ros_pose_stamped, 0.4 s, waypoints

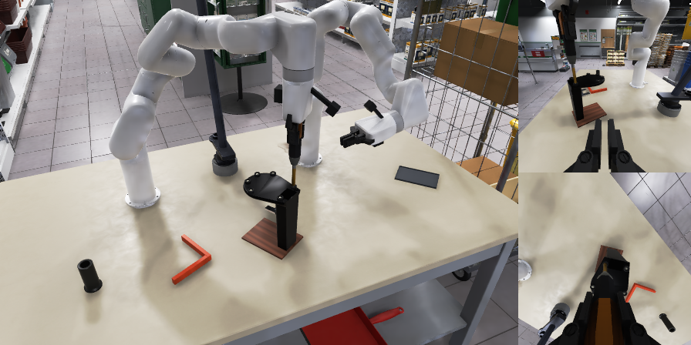R 462 78 374, 0 -1 -100, 71 -71 0, 30. L 354 319 242, -1 -98 -18, -100 0 0, 8. Camera 1282 -328 856, -78 29 -55, 36 93 -3
right_pose: {position: {x: 0.4617, y: 0.0778, z: 0.3740}, orientation: {x: 0.924, y: 0.382, z: -0.004, w: 0.004}}
right_gripper: {position: 0.0301}
left_pose: {position: {x: 0.3540, y: 0.3193, z: 0.2425}, orientation: {x: 0.543, y: -0.544, z: 0.450, w: 0.454}}
left_gripper: {position: 0.0080}

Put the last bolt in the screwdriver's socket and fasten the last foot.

right_pose: {position: {x: 0.4641, y: 0.0741, z: 0.3729}, orientation: {x: 0.924, y: 0.382, z: -0.003, w: 0.000}}
right_gripper: {position: 0.0204}
left_pose: {position: {x: 0.3540, y: 0.3195, z: 0.2425}, orientation: {x: 0.541, y: -0.544, z: 0.453, w: 0.453}}
left_gripper: {position: 0.0090}
